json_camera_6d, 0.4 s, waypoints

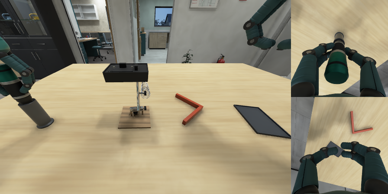R 260 -97 199, 2 82 57, -50 -49 72, 6, tips 0 -12 129, 12 11 131, -12 11 131. L -369 -24 273, 1 82 57, -86 29 -41, 22, tips 0 19 144, 12 -20 146, -12 -20 146. Base. Head 0 35. Camera 285, 0 -82 -57
{"right": {"position": [0.260, -0.097, 0.199], "rotation": [-0.868, 0.297, -0.398, -0.496, -0.490, 0.716], "gripper": 0.006, "thumb": [0.000, -0.012, 0.129], "index": [0.012, 0.011, 0.131], "middle": [-0.012, 0.011, 0.131]}, "left": {"position": [-0.369, -0.024, 0.273], "rotation": [0.508, 0.486, -0.711, -0.861, 0.295, -0.414], "gripper": 0.022, "thumb": [0.000, 0.019, 0.144], "index": [0.012, -0.020, 0.146], "middle": [-0.012, -0.020, 0.146]}, "base": [0.000, 0.000, 0.000], "head": [0.001, 0.613]}

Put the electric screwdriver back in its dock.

{"right": {"position": [0.260, -0.097, 0.198], "rotation": [-0.868, 0.297, -0.398, -0.496, -0.490, 0.717], "gripper": 0.006, "thumb": [0.000, -0.012, 0.129], "index": [0.012, 0.010, 0.131], "middle": [-0.012, 0.011, 0.131]}, "left": {"position": [-0.369, -0.024, 0.273], "rotation": [0.509, 0.487, -0.710, -0.861, 0.296, -0.414], "gripper": 0.028, "thumb": [0.000, 0.022, 0.145], "index": [0.012, -0.024, 0.146], "middle": [-0.012, -0.024, 0.146]}, "base": [0.000, 0.000, 0.000], "head": [0.001, 0.612]}
